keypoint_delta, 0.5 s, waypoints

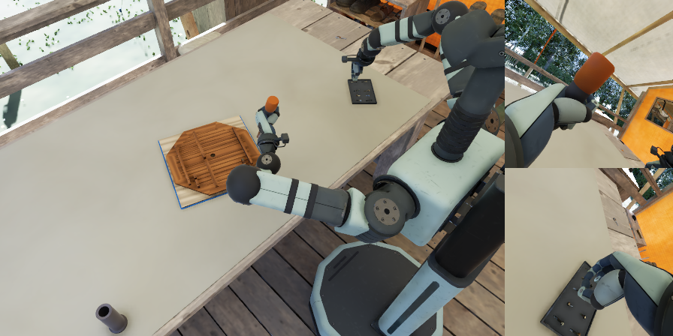R 367 932 1165, -6 98 -19, 6 19 98, 0, tips 15 33 90, 16 44 91, 6 37 59, -8 35 52. L 52 767 847, 61 -9 79, 77 30 -56, 0, tips 29 -55 85, 17 -31 58, 5 -30 58, -8 -27 53. Base. Camera 994, -3 79 62, 100 4 0

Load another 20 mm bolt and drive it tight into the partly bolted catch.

R488490496475481459481489455t500502499i500498499m500500499r500500500 L585491528530506469533488473t499497498i501493488m500491488r499490491 B500500500
